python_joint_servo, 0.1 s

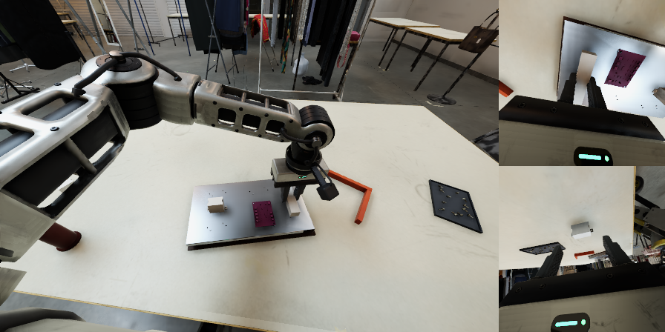R joints 100 90 -136 29 -26 106 46, 217 -647 76, 26 65 -71, -93 38 0, 75. L joints 95 1 -102 91 -86 78 101, 377 -70 60, 1 0 -100, -22 97 0, 22. Torso joints 315. Base. Head 6 46. Camera 120 9 429, 69 8 -72, 11 -99 0
right.servo_j([1.741, 1.576, -2.376, 0.502, -0.446, 1.843, 0.795])
right.gripper.move(0.075)
left.servo_j([1.649, 0.026, -1.785, 1.580, -1.495, 1.360, 1.767])
left.gripper.move(0.022)
torso.move(0.315)
base.move(0.000, 0.000, 0.000)
head.move(0.111, 0.804)

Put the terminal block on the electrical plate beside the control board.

right.servo_j([1.741, 1.576, -2.376, 0.503, -0.447, 1.843, 0.795])
left.servo_j([1.638, 0.025, -1.790, 1.570, -1.501, 1.351, 1.760])
left.gripper.move(0.000)
